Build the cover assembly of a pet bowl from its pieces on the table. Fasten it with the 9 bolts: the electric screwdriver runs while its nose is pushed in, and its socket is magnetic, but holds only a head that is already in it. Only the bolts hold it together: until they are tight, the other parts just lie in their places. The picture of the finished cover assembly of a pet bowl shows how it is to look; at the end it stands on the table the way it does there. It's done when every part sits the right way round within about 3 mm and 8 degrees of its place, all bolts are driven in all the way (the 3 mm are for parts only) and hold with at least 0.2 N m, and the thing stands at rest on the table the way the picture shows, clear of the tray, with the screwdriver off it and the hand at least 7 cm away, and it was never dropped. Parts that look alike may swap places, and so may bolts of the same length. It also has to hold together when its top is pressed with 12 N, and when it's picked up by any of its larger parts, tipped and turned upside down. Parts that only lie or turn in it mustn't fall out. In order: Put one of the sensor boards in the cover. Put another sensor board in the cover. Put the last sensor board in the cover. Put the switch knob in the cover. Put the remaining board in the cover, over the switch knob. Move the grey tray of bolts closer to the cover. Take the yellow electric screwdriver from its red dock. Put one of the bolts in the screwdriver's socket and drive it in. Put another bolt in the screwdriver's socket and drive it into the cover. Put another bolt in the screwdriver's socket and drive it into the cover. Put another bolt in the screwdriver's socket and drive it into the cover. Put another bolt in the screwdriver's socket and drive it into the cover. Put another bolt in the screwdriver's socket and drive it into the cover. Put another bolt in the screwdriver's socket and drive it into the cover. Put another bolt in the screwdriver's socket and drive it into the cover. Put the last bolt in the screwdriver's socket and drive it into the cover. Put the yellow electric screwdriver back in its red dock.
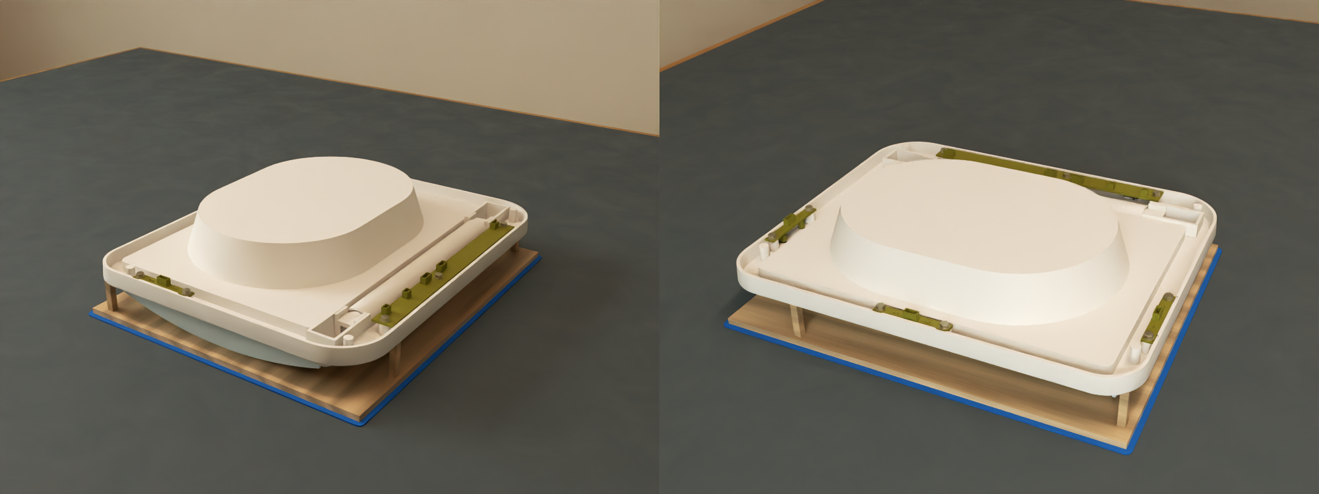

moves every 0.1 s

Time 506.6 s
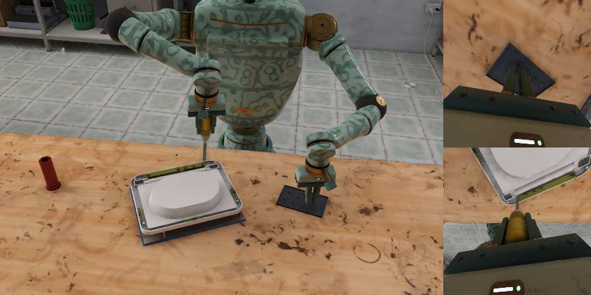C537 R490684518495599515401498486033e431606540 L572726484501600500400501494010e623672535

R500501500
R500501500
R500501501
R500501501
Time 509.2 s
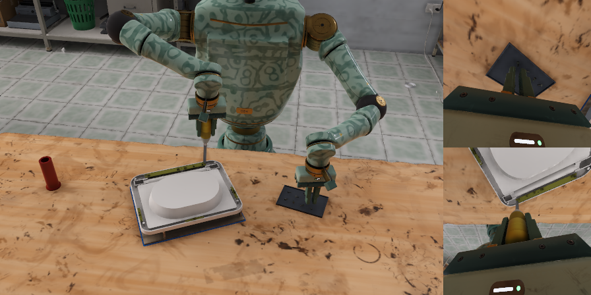C537 R490686518495599515401497485033e432607539 L572726484501600500400501494010e623672535

R501499499
hold
R500498501499500499500
R499498503498500499500
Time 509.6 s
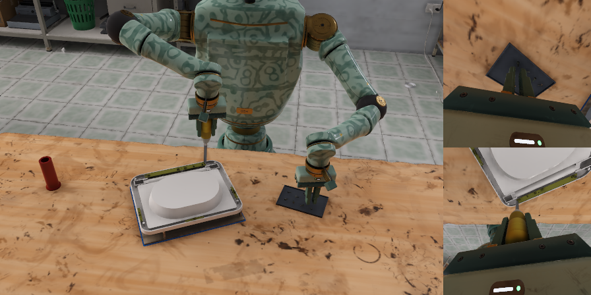C537 R491686517495599515401498485033e432607540 L572726484501600500400501494010e623672535

R498498505497500499500
R499498506495500498500
R499498507495500498500
R498499506496500499500
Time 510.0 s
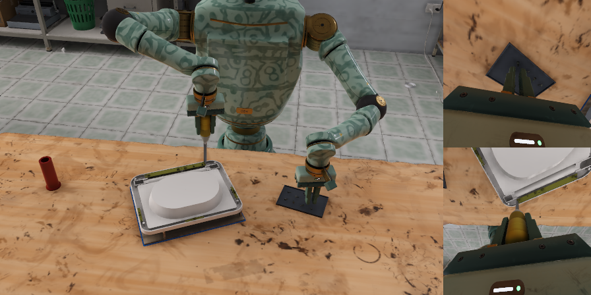C537 R490686520498600508401499486033e428607542 L572726484501600500400501494010e623672535

R497499506496500499500
R497499506495500498500
R497500506496500499500
R498500505498500499500
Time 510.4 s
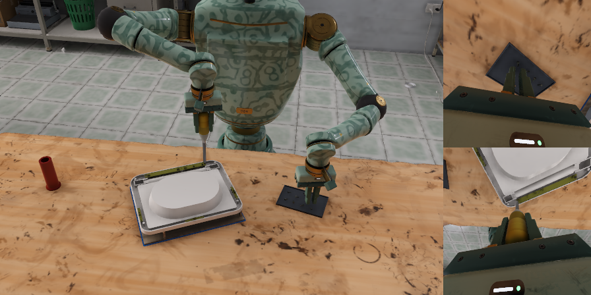C537 R489685522500600501401500486033e424606544 L572726484501600500400501494010e623672535

R499500504499500500500
hold
R500501502
hold
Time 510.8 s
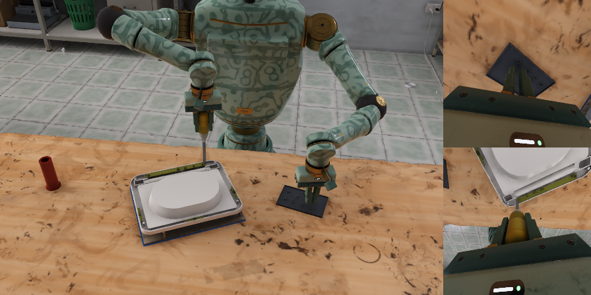C537 R489685523500600500401500486033e424606545 L572726484501600500400501494010e623672535

hold
hold
hold
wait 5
R499500501
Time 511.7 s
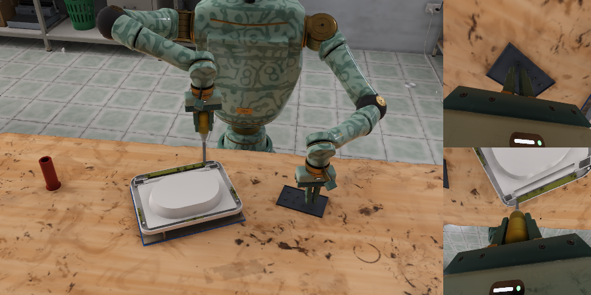C537 R489685523500600500401500486033e424606545 L572726484501600500400501494010e623672535

R499499500
R499498499501500500500
R501498497503500501500
R503497494506500502500
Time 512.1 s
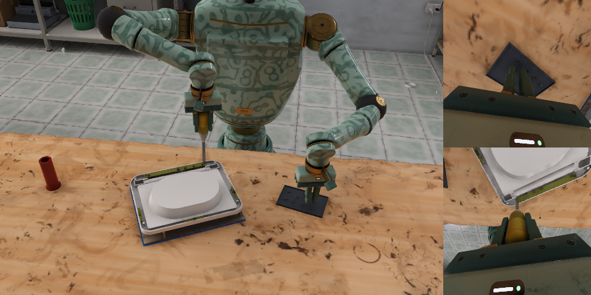C537 R489685522499600504401500486033e424606544 L572726484501600500400501494010e623672535

R503498491507500503500
R503499491507500503500
R503500494506500502500
R502499496503500501500
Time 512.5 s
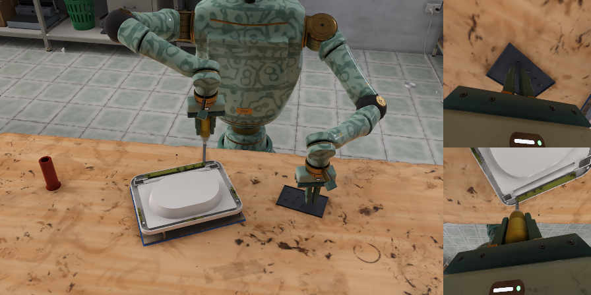C537 R490685519496599514401498486033e430607541 L572726484501600500400501494010e623672535

R501499498501500501500
R500499500
hold
hold
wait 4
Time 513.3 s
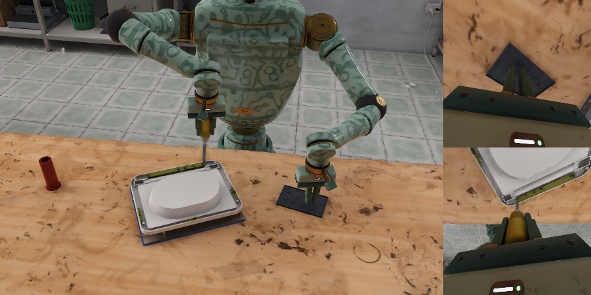C537 R490685518495599514401497485033e431607540 L572726484501600500400501494010e623672535

R500498501501500500500
hold
hold
R500500500
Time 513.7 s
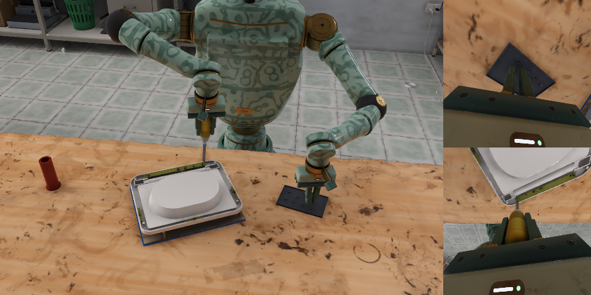C537 R490685518495599515401497485033e431607540 L572726484501600500400501494010e623672535

hold
hold
R500500501
hold
R500500501
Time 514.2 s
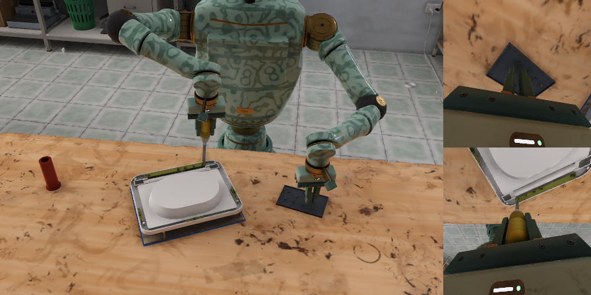C537 R490686518495599515401497485033e431607540 L572726484501600500400501494010e623672535

R500500500
R500501501
R500499501
hold
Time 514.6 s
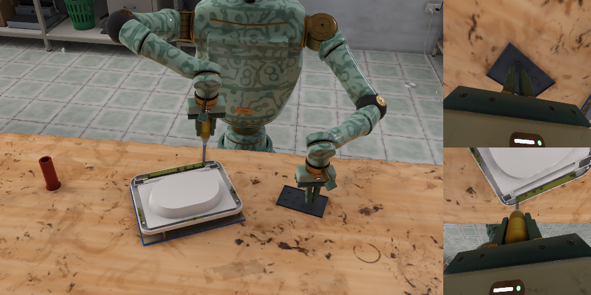C537 R490686518495599515401497485033e431607540 L572726484501600500400501494010e623672535

hold
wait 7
R500499500
hold
R501499500
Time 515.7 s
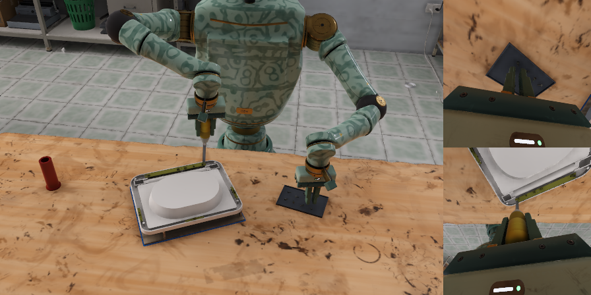C537 R490686518495599515401497485033e431607540 L572726484501600500400501494010e623672535

R501500499
hold
R500499499
hold
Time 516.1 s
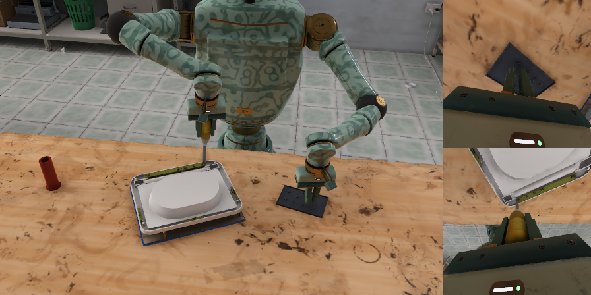C537 R490686517495599515401497485033e432607539 L572726484501600500400501494010e623672535

R501498500
R501499499
R500499499499501500500
R499499501498501499500
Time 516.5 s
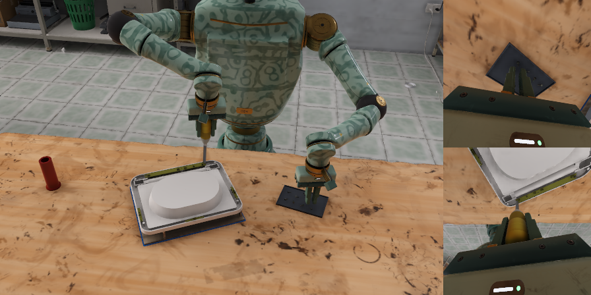C537 R490686517495599516401497486033e432607539 L572726484501600500400501494010e623672535

R499499503497500499500
R498499505496500499500
R498499507495500498500
R498498507495500498500
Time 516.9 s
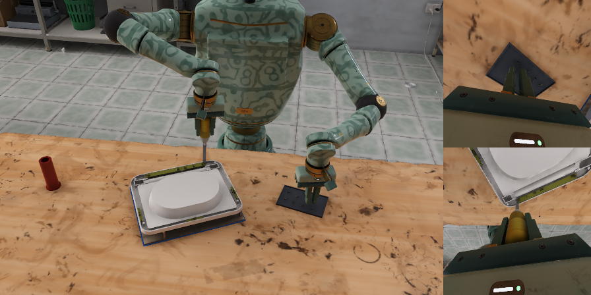C537 R490686519497599511401498486033e429607541 L572726484501600500400501494010e623672535

R498497507495500498500
R498498506495500498500
R499498506495500499500
R499499505496500499500
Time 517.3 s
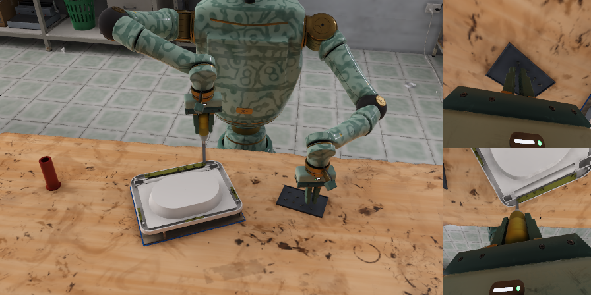C537 R489686522499600503401500486033e425606544 L572726484501600500400501494010e623672535

R498499504497500499500
hold
R499499502
hold
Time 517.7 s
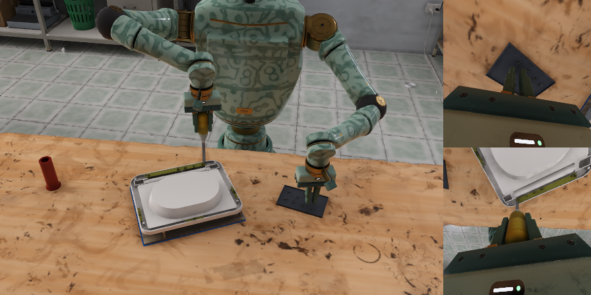C537 R488686523501600500401501486033e423606545 L572726484501600500400501494010e623672535

R500499501
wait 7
R500500501
R500501501
R501502501
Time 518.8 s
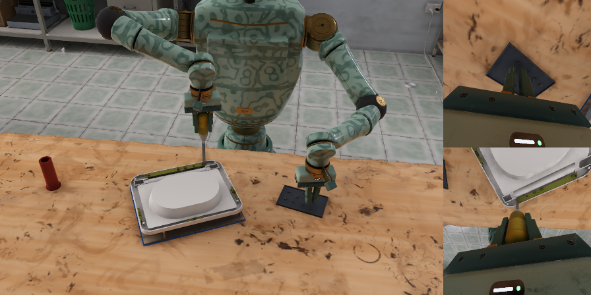C537 R488687523500600500401500486033e423606545 L572726484501600500400501494010e623672535

R501502501
R500502501
R500504501
R499505501
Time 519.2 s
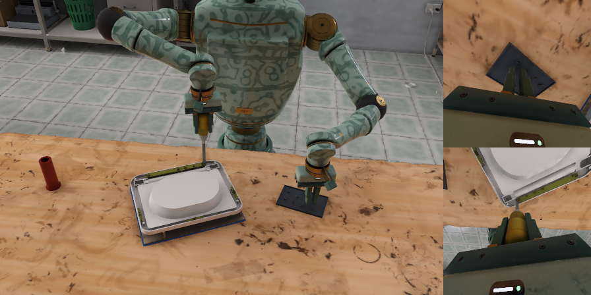C537 R488687523500600500401500486033e424607544 L572726484501600500400501494010e623672535

R499505500
R500504500
R501504500
hold
